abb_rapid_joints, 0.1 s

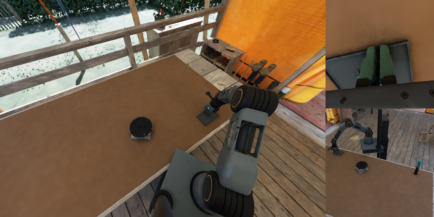R joints -5 52 91 13 32 121, 576 72 18, 9 13 -99, 80 -60 -1, 6. Torso joints 480. Base. Head 25 56. Camera 4 197 736, 51 24 -83, 42 -91 0
MoveAbsJ [-5.5,51.8,90.7,13.0,32.2,121.3], vmax, fine, tool0;
g_MoveTo 6.1;
Set_torso [480.0];
Set_base [0.0,0.0,0.0];
Set_head [25.0,56.0];

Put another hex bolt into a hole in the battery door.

MoveAbsJ [-5.8,49.6,91.8,12.1,33.5,121.2], vmax, fine, tool0;
g_MoveTo 0.0;
